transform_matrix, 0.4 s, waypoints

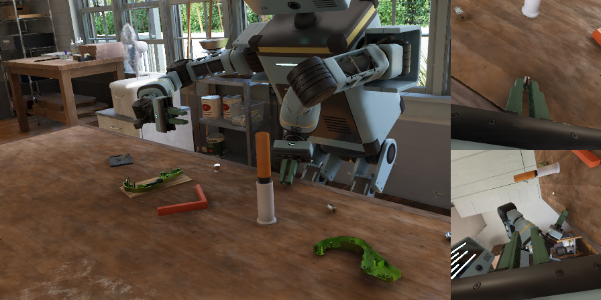R 461 -229 948, -1 100 0, 0 0 -100, 17. L 362 90 781, 72 28 -64, 37 -93 0, 11. Base. Camera 1318 863 1264, -65 -70 -30, -71 70 -7
right matrix: 1.000 -0.003 -0.006 0.461 0.006 0.000 1.000 -0.229 -0.003 -1.000 0.000 0.948; gripper: 0.017
left matrix: 0.594 0.367 0.715 0.362 0.235 -0.930 0.283 0.090 0.769 0.000 -0.639 0.781; gripper: 0.011
base: 0.000 0.000 0.000

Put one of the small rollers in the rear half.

right matrix: 1.000 0.004 -0.006 0.461 0.006 0.000 1.000 -0.228 0.004 -1.000 0.000 0.948
left matrix: 0.594 0.367 0.716 0.363 0.234 -0.930 0.282 0.089 0.770 0.000 -0.638 0.813; gripper: 0.000
